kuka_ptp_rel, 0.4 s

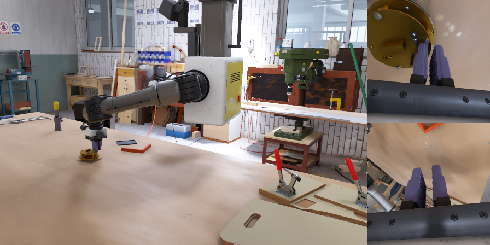R joints 52 60 -39 100 108 -93 54, 489 -324 265, -7 59 -80, -34 -77 -54, 14. L joints 75 17 -95 69 80 -76 -148, 603 80 58, 0 0 -100, -36 -93 0, 8. Torso joints 317. Base. Camera -440 1363 557, 39 -90 -22, -92 -40 1

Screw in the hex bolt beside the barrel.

R: PTP_REL {A1 -0.05, A2 0.10, A3 0.02, A4 0.03, A5 0.04, A6 -0.02, A7 -0.04}
L: PTP_REL {A1 0.15, A2 0.05, A3 0.10, A4 0.29, A5 0.06, A6 -0.21, A7 0.19}
L: GRIP(9.2)
